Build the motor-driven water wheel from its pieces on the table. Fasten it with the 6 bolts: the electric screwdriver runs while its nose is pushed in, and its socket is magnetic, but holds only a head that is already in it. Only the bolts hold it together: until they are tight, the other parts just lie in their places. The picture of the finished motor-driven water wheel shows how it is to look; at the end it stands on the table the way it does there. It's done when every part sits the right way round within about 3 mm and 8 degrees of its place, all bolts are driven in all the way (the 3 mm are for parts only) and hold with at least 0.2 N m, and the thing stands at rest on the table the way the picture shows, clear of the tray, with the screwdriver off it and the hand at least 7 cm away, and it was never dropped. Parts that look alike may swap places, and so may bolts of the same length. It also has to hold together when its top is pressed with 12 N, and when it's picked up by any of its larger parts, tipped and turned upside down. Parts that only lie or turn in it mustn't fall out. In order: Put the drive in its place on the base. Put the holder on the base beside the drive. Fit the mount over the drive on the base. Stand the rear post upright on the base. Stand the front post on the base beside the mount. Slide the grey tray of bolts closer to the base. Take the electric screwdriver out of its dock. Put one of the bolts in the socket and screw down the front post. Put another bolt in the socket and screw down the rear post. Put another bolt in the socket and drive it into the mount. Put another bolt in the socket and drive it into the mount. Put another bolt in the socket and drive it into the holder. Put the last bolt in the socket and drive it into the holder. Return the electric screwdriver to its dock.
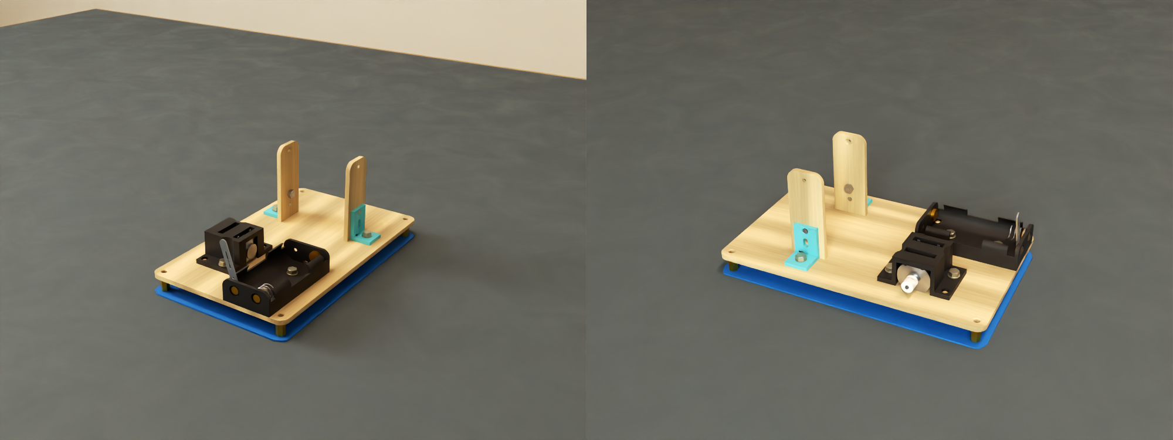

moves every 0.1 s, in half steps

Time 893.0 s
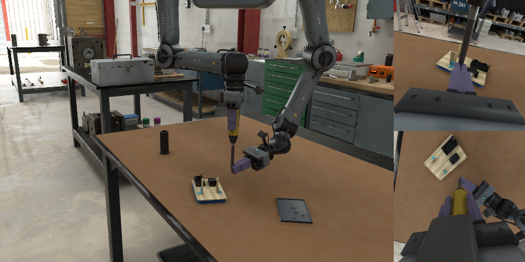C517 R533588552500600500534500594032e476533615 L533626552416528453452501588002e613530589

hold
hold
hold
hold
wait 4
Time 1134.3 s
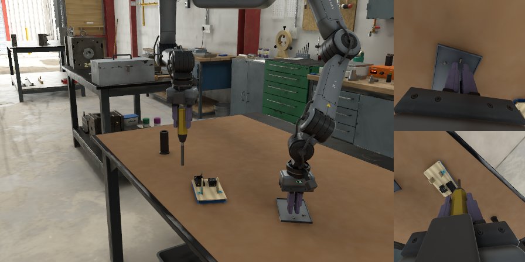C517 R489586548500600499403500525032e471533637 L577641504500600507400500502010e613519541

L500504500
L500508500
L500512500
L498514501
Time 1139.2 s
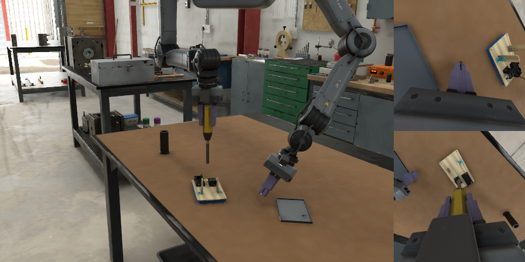C517 R512584549501600500403501525032e472534632 L554637528443581487432462562002e632518557

R543498505 L444490560453534539500
R545498504 L444486560450530538500
R543498507 L444484562448528537500
R545498504 L448482561447524535500
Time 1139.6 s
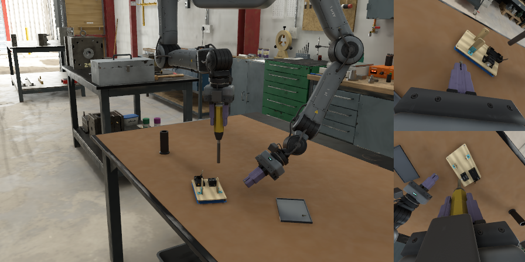C517 R522584551501600500403501525032e473534628 L542634541419554477459476588002e627523567

R544500503 L451478555448520533500
R540500504501500502500 L457476549453516529500
R536498504 L467476536463510521500
R530498501 L479478523477504513500
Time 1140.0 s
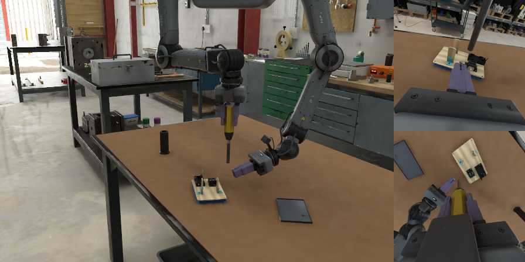C517 R530585552500600500403500525032e475534624 L534628551409530472471499596002e616529576

R524498501500500500500 L491482510490502506500
R513498501 L498488501
R504496500
L498498501
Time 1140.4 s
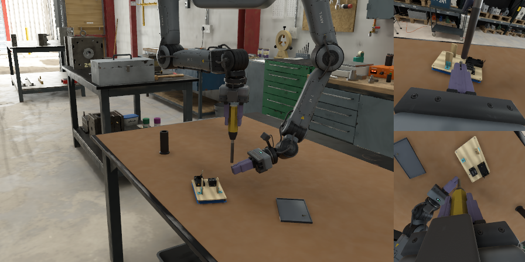C517 R533585552500600500403500525032e476534622 L533626552408527472471501596002e616529577

R500498500
hold
hold
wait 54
R501504497
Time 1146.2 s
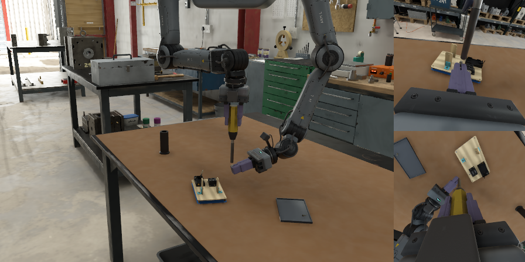C517 R533585552500600500403500525032e476534622 L533626552408527472471501596002e616529577

R501508497
R501508497
R501508497
R499506498500504500500
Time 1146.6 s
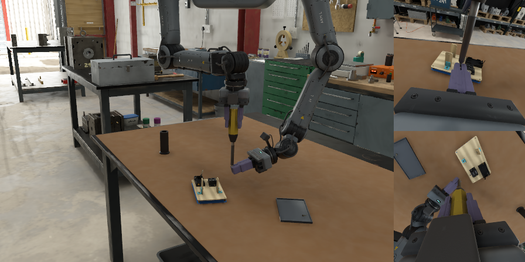C517 R533587551500600500403500525032e477534622 L533626552408527472471501596002e616529577

R499504498500510500500
R500502500500524500500 L500500500
R500500500498536501500
R500498500498542501500
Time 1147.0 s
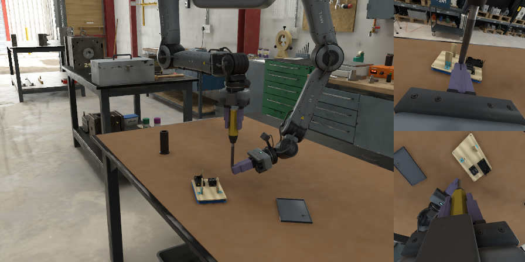C517 R533588551500600500409500541032e477534622 L533626552408528472471501596001e616529577

R500498500500544500500
R502498499500542500500
R501498502500542500500
R498498501500542500500
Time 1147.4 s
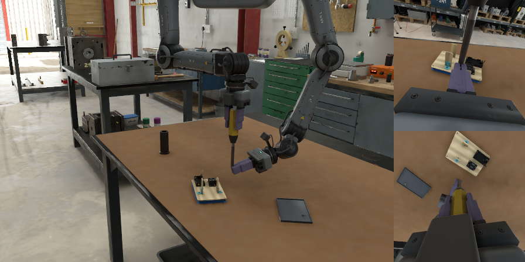C517 R533588552499600500424500565032e476534621 L533626552408527472471501596002e616529577

R498498501500544500500
R500498500500544500500
R499498498500542500500
R499498498500542500500
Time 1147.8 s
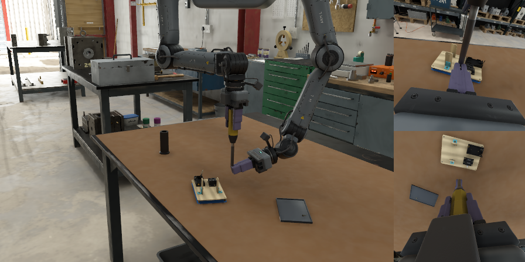C517 R533588552500600500454500589032e476534620 L533626552408527472471501596002e616529577

R502498499501542502500
R503498501501542502500
R502498499500542500500
R501498502500542500500
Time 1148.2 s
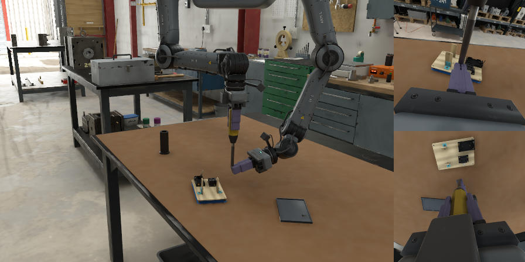C517 R533588552499600501485499599032e476533617 L533626552408527472471501596001e616529577

R501498502500542500500
R498498501500542500500
R498498501500542500500
R500498500500542500500
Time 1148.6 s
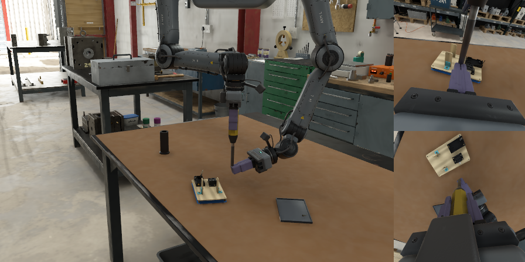C517 R533588552500600500518500598032e476533616 L533626552408527472471501596001e616529577

R500498500500540500500
hold
hold
hold
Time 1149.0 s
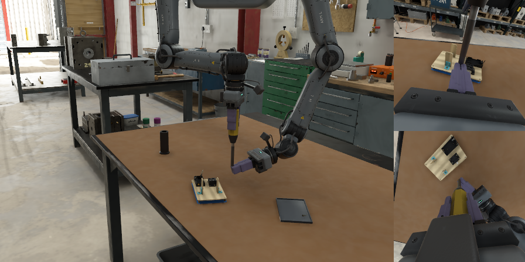C517 R533588552500600500535500594032e476533615 L533626552408527472471501596001e616529577

hold
R500498500501498502500
hold
hold
hold
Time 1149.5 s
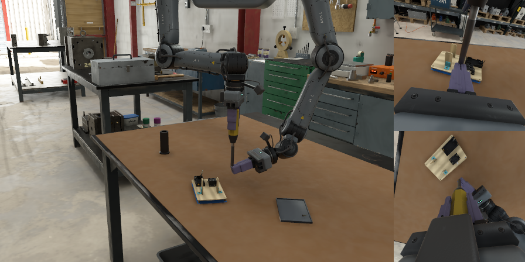C517 R533588552499600500534500594032e476533615 L533626552408527472471501596001e616529577

hold
hold
hold
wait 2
R500496500
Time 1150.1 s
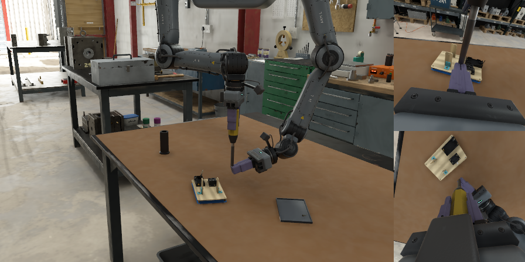C517 R533588552499600500534500594032e476533615 L533626552408527472471501596001e616529577

hold
R500496500
hold
R500496500
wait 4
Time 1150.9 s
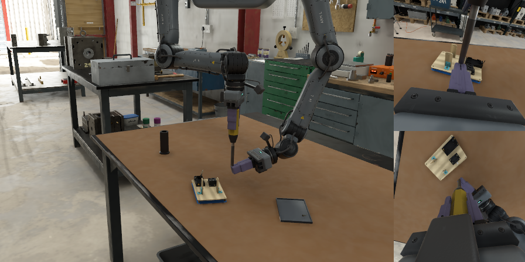C517 R533587552499600500534500594032e476533614 L533626552408527472471501596001e616529577

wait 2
R500498500
R500500500
hold
R499502498
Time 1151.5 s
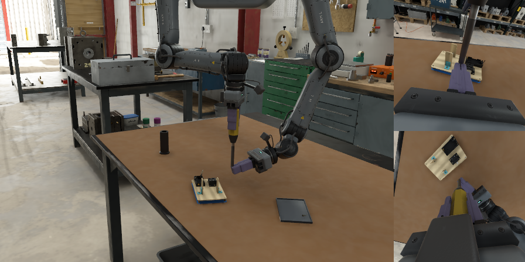C517 R533587552499600500534500594032e476533615 L533626552408527472471501596001e616529577

hold
hold
hold
hold
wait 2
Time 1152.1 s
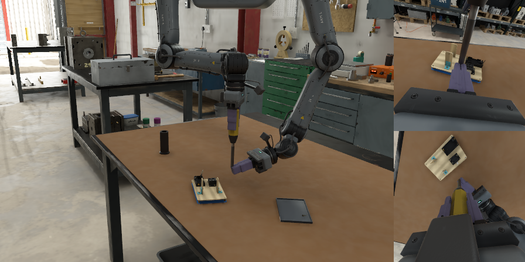C517 R533588552499600501534500594032e476533614 L533626552408528472471501596001e616529577

L500498500499500503500
hold
hold
hold
hold
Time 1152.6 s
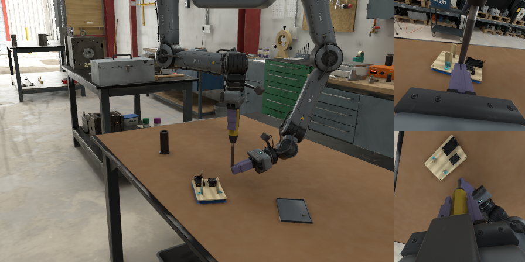C517 R533588552499600501534500594032e476533614 L533626552408527472471501596001e615530577

hold
hold
hold
hold
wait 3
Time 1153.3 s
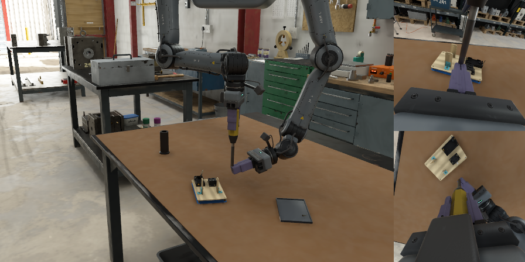C517 R533588552499600501534500594032e476533615 L533626552408527472471501596001e615530577

hold
hold
hold
hold
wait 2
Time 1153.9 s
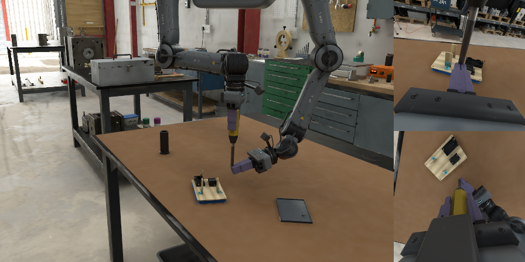C517 R533588552499600501534500594032e476533614 L533626552408527472471501596001e615530577

hold
hold
hold
hold
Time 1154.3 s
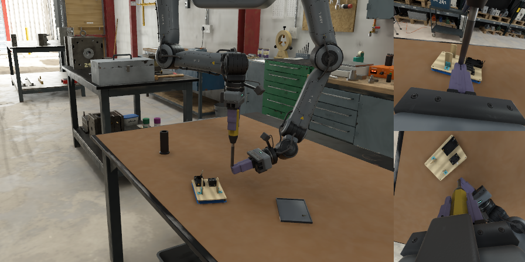C517 R533588552499600501534500594032e476533614 L533626552408527472471501596001e615530577

hold
R500498500
hold
hold
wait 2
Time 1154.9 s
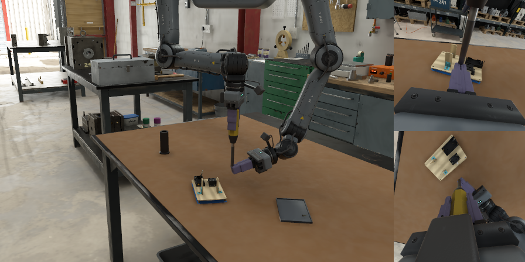C517 R533588552499600501534500594032e476533615 L533626552408526472471501596001e615530578

hold
hold
hold
hold
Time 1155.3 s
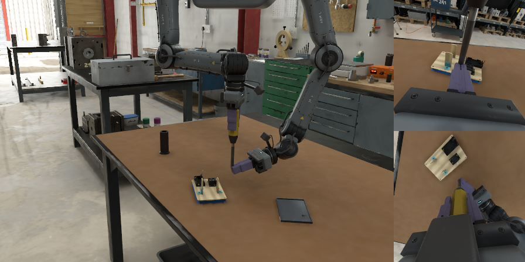C517 R533588552499600501534500594032e476533615 L533626552408526472471501596001e615530578

hold
hold
L500502500500500500514
L500502500500500500510
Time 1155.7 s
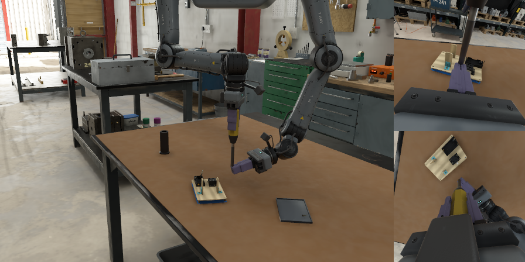C517 R533588552499600501534500594032e476533614 L533626552408526472471501596001e615530578

hold
L502500499
hold
hold
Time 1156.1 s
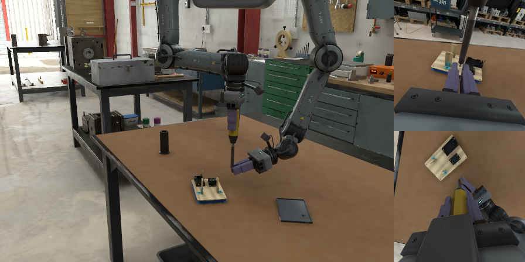C517 R533588552499600501534500594032e476533614 L533626552408526472471501596011e615530578

L501500502
L507502502
R498498501 L512504504
R494498500 L514504508501498497500
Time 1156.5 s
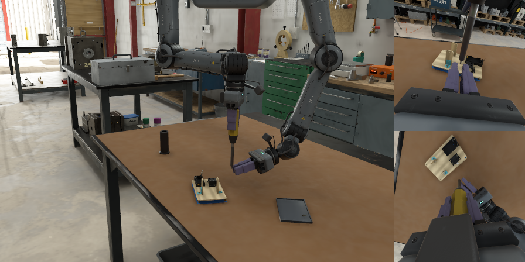C517 R533588552499600501534500594032e476533614 L535627553408527472471501596011e615530578

R484500502 L502502512501492497500
R465504505501500497500 L477498513502486495500
R443510507 L449494511503484492500
R422514508e466504551 L431496509503482492500
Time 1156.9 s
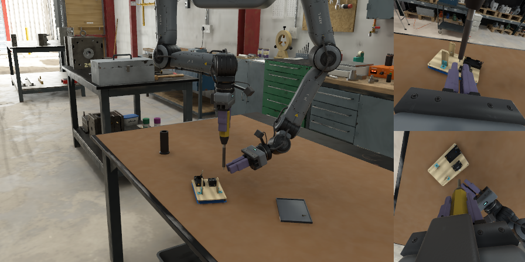C517 R525589553500600501534499594032e473534619 L530627555412531465463500593011e615530582

R414516509 L429502504503482492489
R417522513 L441512501502486495500
R435528508498500501500 L462520495501492497500
R459534505 L477524491501496497500
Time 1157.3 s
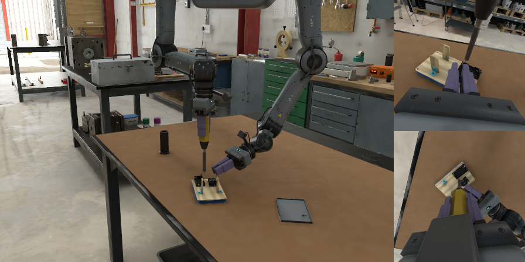C517 R507595555500600501534499594032e469534632 L517630555417535456453500588004e605533586

R477538502499500503500 L485522493
R492534501 L492516495
R498526501 L497510497
R500514500
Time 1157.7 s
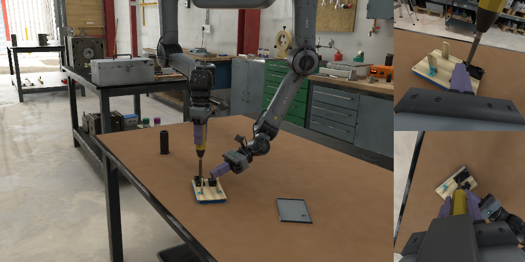C517 R505602555499600500534500594032e474534635 L515633554418536456453500588000e598534586

R499506498
hold
hold
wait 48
L500502500
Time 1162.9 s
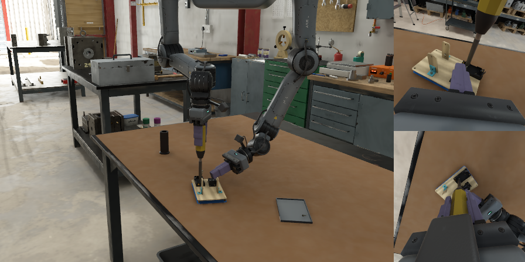C517 R505603555499600500534500594032e475534635 L515633554418536456453500588000e598534586

R500500500 L500504500
R500502500 L498508501
R500502500 L498510501
R498504501 L498508501
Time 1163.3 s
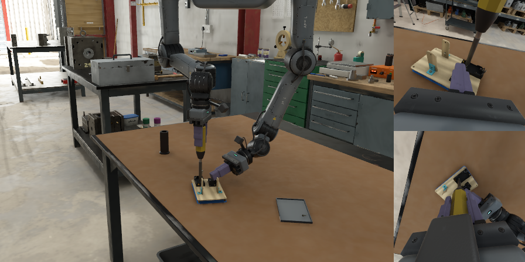C517 R505604555499600500535500594032e475534635 L515634554418535456453500588000e595534587

R500506500 L502506499
R501504502 L503508501499500498500
R500504500
hold
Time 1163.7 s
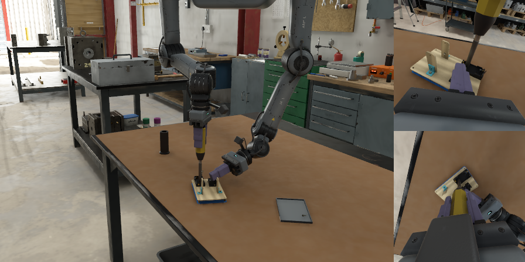C517 R505605555499600500534500594032e476534636 L514634554417534455453501588000e593534587

R500502500
hold
hold
hold
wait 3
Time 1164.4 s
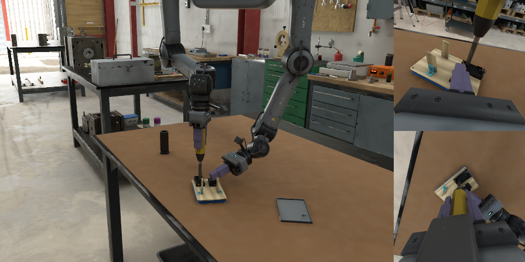C517 R505606555500600500534500594032e477534636 L514634554417534455453501588000e593534587

hold
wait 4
R502500499
R502502499
R503504501
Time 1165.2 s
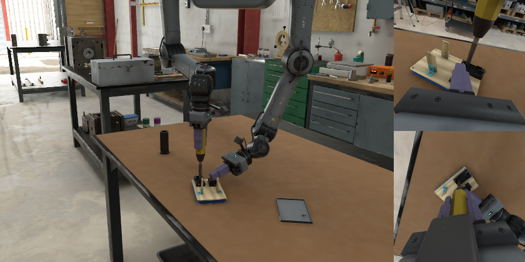C517 R505606555499600500535500594032e477534635 L514634554417534455453501588000e593534587

R501506502
R502506499
R502508499
R503508501
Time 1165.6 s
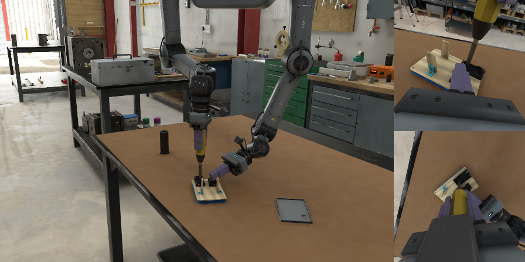C517 R505607555499600501534500594032e477534635 L514634554417534455453501588000e593534587

R501508502
hold
R503508501
R503508501
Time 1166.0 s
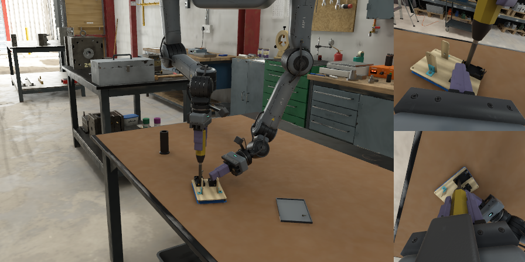C517 R505607555499600501534499594032e478534635 L514634554417534455453501588000e592534587

hold
hold
R503508501
R501508502
